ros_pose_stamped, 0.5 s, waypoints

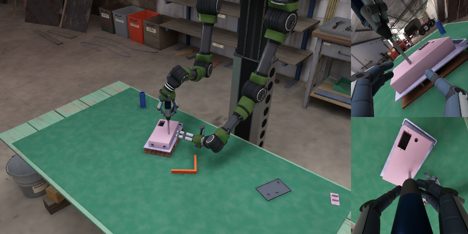R 518 -142 227, -1 0 -100, -87 49 1, 26, tips 0 -22 145, 12 21 146, -12 21 146. L 494 -70 98, 27 -96 -3, -72 -18 -67, 65, tips 0 41 145, 12 -41 147, -12 -40 146. Base. Camera 1633 961 1231, -61 -57 -55, -68 73 -1
right_pose: {position: {x: 0.5183, y: -0.1423, z: 0.2272}, orientation: {x: 0.504, y: -0.864, z: -0.003, w: 0.001}}
right_gripper: {position: 0.0258}
right_thumb: {thumb_x: 0.0000, thumb_y: -0.0218, thumb_z: 0.1448}
right_index: {index_x: 0.0115, index_y: 0.0211, index_z: 0.1456}
right_middle: {middle_x: -0.0115, middle_y: 0.0211, middle_z: 0.1457}
left_pose: {position: {x: 0.4935, y: -0.0697, z: 0.0982}, orientation: {x: 0.377, y: -0.610, z: 0.669, w: 0.194}}
left_gripper: {position: 0.0649}
left_thumb: {thumb_x: 0.0000, thumb_y: 0.0414, thumb_z: 0.1450}
left_index: {index_x: 0.0115, index_y: -0.0407, index_z: 0.1465}
left_middle: {middle_x: -0.0115, middle_y: -0.0405, middle_z: 0.1462}
base: {forward: 0.0000, left: 0.0000, turn_left: 0.000}

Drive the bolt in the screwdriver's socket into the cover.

right_pose: {position: {x: 0.5184, y: -0.1423, z: 0.2280}, orientation: {x: 0.504, y: -0.864, z: -0.003, w: 0.001}}
right_gripper: {position: 0.0113}
right_thumb: {thumb_x: 0.0000, thumb_y: -0.0027, thumb_z: 0.1379}
right_index: {index_x: 0.0115, index_y: 0.0048, index_z: 0.1399}
right_middle: {middle_x: -0.0115, middle_y: 0.0038, middle_z: 0.1391}
left_pose: {position: {x: 0.4934, y: -0.0696, z: 0.0983}, orientation: {x: 0.377, y: -0.611, z: 0.669, w: 0.193}}
left_gripper: {position: 0.0651}
left_thumb: {thumb_x: 0.0000, thumb_y: 0.0416, thumb_z: 0.1450}
left_index: {index_x: 0.0115, index_y: -0.0405, index_z: 0.1464}
left_middle: {middle_x: -0.0115, middle_y: -0.0402, middle_z: 0.1461}
base: {forward: 0.0000, left: 0.0001, turn_left: 0.000}
